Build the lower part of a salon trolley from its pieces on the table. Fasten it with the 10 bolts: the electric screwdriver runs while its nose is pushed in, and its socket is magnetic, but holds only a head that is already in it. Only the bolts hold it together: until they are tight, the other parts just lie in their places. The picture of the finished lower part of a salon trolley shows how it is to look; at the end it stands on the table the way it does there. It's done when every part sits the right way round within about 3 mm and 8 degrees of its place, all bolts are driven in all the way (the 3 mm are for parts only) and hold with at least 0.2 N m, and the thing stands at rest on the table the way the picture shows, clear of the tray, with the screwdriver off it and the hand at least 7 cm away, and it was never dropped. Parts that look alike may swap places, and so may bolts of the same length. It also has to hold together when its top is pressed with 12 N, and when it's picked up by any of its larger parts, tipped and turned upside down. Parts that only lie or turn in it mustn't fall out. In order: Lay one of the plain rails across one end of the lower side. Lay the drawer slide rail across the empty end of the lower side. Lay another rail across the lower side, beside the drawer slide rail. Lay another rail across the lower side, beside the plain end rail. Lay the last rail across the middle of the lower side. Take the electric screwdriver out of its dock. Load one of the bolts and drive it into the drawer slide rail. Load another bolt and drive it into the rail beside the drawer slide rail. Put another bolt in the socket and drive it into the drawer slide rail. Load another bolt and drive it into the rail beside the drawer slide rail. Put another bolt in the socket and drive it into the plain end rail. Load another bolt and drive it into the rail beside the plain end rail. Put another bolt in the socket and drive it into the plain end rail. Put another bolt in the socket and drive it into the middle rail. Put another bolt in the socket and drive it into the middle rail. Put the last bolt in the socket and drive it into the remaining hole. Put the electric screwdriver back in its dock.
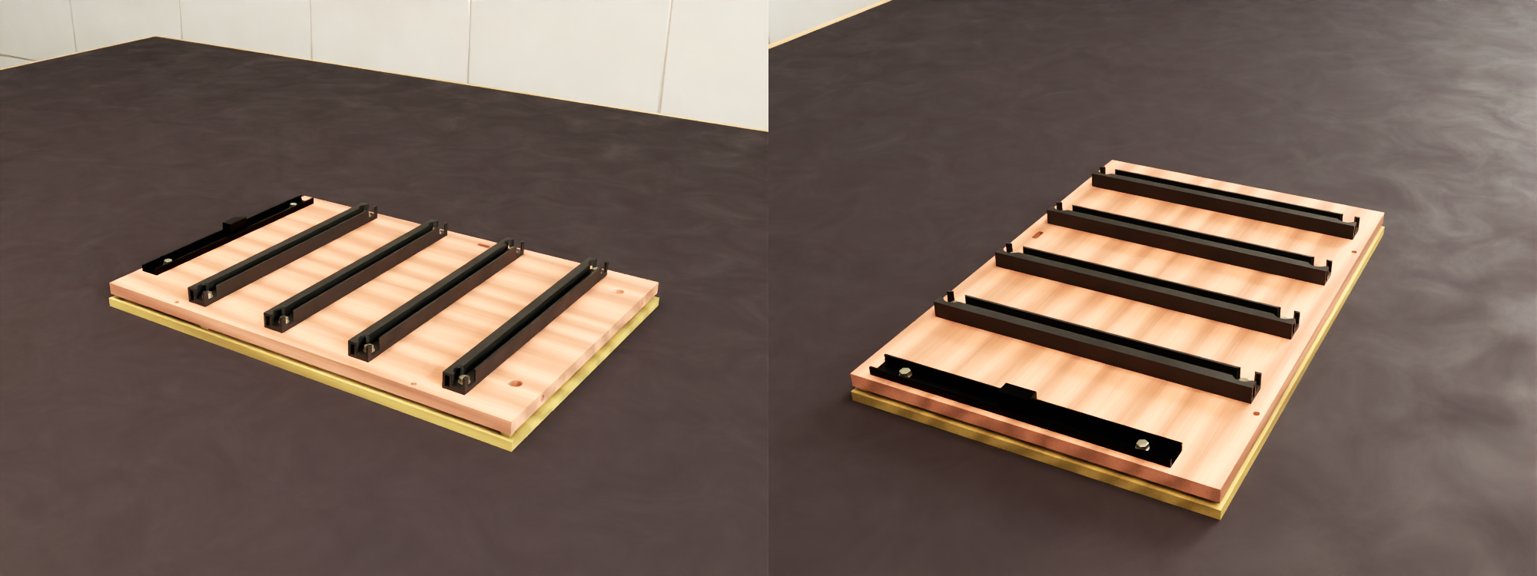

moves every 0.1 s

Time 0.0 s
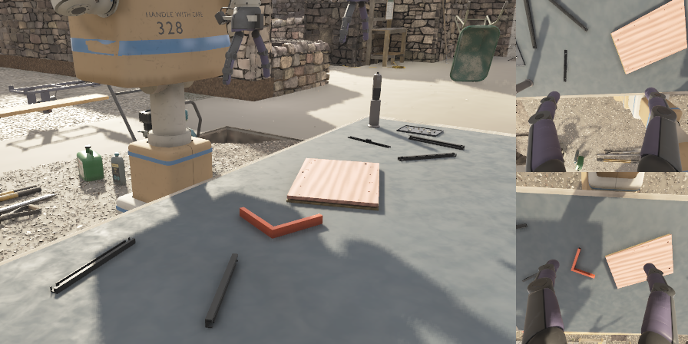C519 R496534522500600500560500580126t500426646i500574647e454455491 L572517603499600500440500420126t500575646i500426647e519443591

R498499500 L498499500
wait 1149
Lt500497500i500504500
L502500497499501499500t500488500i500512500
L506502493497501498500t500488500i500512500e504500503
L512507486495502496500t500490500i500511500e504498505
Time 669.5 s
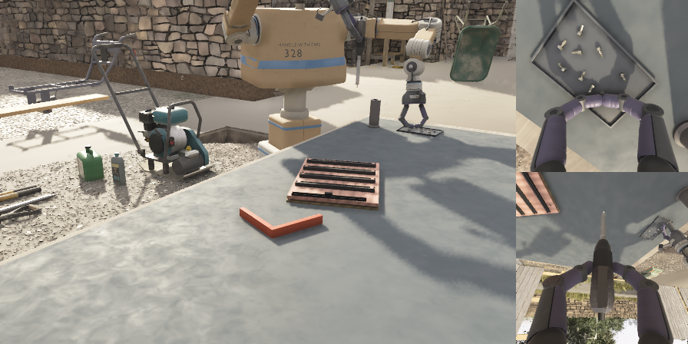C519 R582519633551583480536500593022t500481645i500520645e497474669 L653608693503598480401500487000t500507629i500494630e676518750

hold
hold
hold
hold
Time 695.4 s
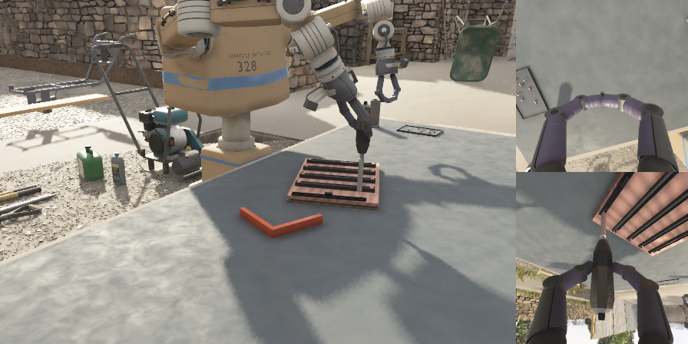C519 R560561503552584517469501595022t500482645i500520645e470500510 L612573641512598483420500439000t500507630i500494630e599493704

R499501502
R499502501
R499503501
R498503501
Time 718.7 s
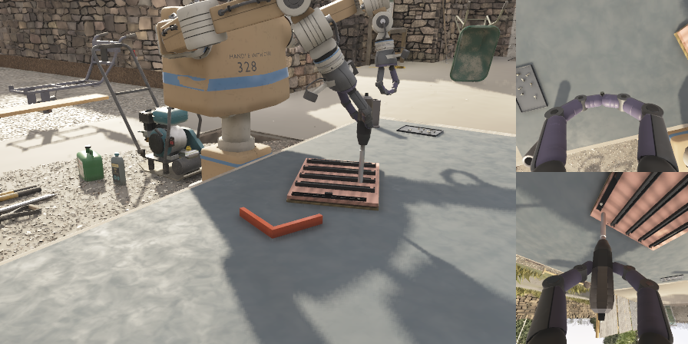C519 R561556506554583515473500596022t500481645i500520645e472505510 L611565639513597480428496431000t500507630i500494630e597489705

R507480524500496500500 L492496489487466509500
R507482527500496500500e508484507 L492500490485461511500
R506484529500496500500 L491502491484460513500
R505485531500496500500 L490502491484460514500
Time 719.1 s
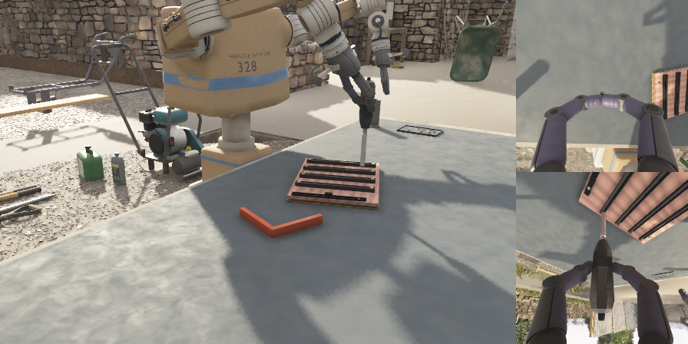C519 R564550515553583517469501595022t500481645i500520645e474499512 L608565635512594469467475409000t500507630i500494630e597493710

R506487533501496500500 L490503490484461516500i500506495
R507488532501496499500 L492503490484461518500t500498499i500507495
R507488531500496499500e510489508 L493503491484462519500t500497499
R507488531500496500500 L493503491484464520500
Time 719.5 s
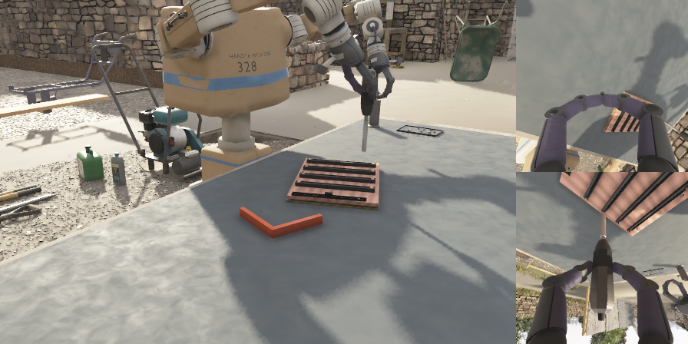C519 R567545529552583520463500593022t500481645i500520645e478496514 L604567630512589455528454416000t500507630i500494630e597499715

R507487532500496500500 L492504491484463522500
R507488532501496500500 L491506491484464524500
R508488531501496500500 L491505490484466525500
R507489530500496500500 L491505490484468525500
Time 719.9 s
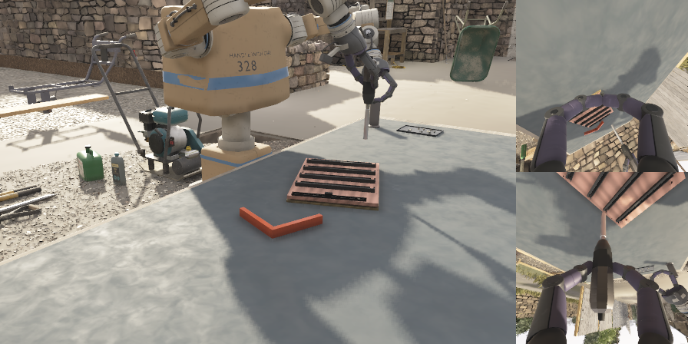C519 R571540544550583524458500591022t500481645i500520645e483492519 L601569625511579440583459461000t500507630i500494630e596506721

R507489531500496499500 L491505491484467527500
R506488531500496499500 L492506492484469529500e496512510
R506487531501496500500 L493507491484471530500
R506487531501496500500 L493506491485472531500
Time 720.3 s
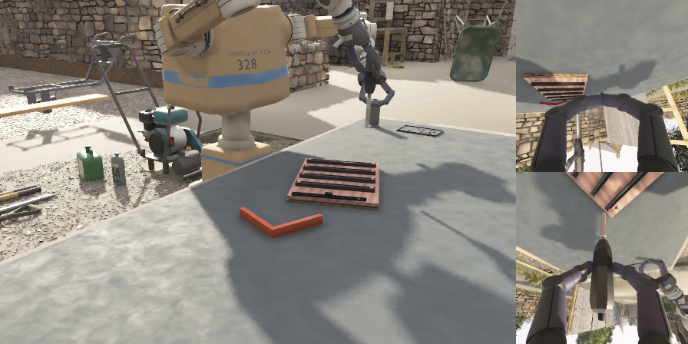C519 R574536556549583526453500588022t500481645i500520645e489489525 L598571621511570429599490506000t500507630i500494630e594511725

R506489530500496500500 L492507491485473532500
R507487529500496499500 L492506491485474533500
R508486530500496499500 L491507491485475534500
R508487530500497499500 L492507491485477535500
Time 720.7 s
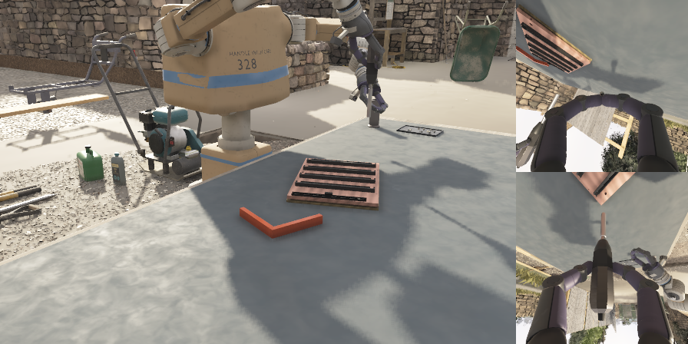C519 R579531570548583529447500585022t500481645i500520645e495485532 L595575616510558419578546542000t500507630i500494630e592517727

R508489531500497500500 L493507490484478536500
R507489531501496500500 L493506490485480537500
R506489530501496499500 L493505490485481538500
R505490527500496499500 L493505490485483539500e505514491
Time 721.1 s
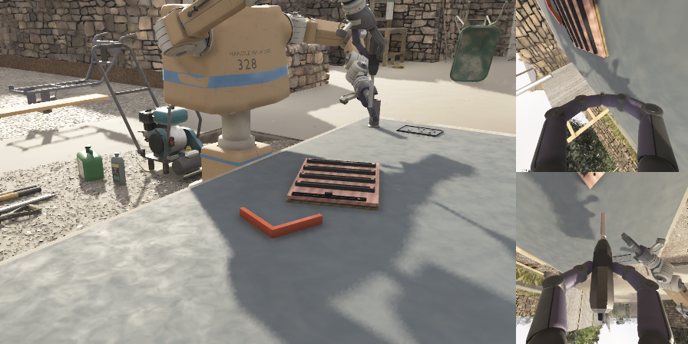C519 R582528582546583532443499582022t500481645i500520645e501482542 L594577612509546412534582546000t500507630i500494630e593523726

R505490522500497499500e507493525 L492505490486484539500
R504492518500498500500 L492505490486485540500t500498499
R503491515 L491504489486487540500t500499499i500505496
R501495512500499499500 L491507489486489541500
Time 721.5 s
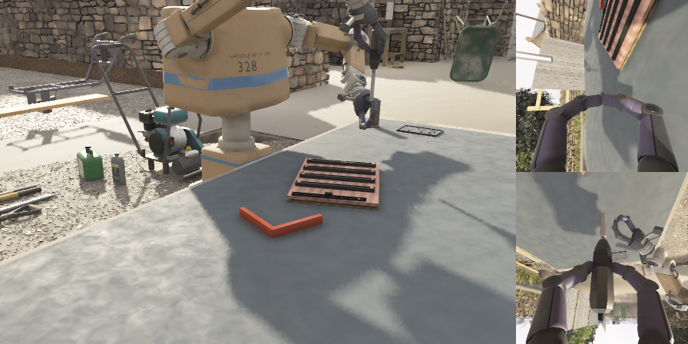C519 R585525592545583534440500580022t500481645i500520645e503479551 L591580607507530405466590526000t500507630i500495630e594530721

R500496509500498499500 L491506489486490541500
R499497504 L493505490487492541500
L493505489487493542500
L494504489487495542500
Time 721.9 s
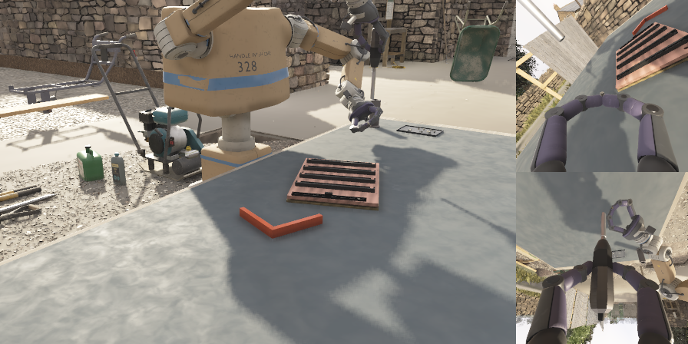C519 R586524594545583534439500579022t500481645i500520645e503479553 L588583603505515401417555504000t500507629i500495630e594540716

L494504488488497541500e497522483
L494503488490498537500
R498499500 L495500487492499529500
L497498486495500517500
